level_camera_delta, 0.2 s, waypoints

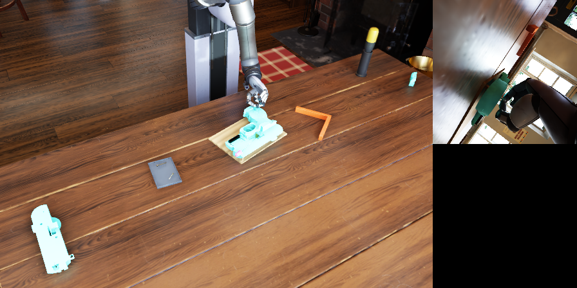R 137 834 1136, -47 36 -80, 86 1 -50, 0, tips 14 34 90, 16 42 91, 6 37 58, -8 35 51. Base. Camera 884, 1 67 74, 100 -1 0

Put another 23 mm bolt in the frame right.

R500500500500500500503t500492502i499510501m500500504r500499504 B500500500
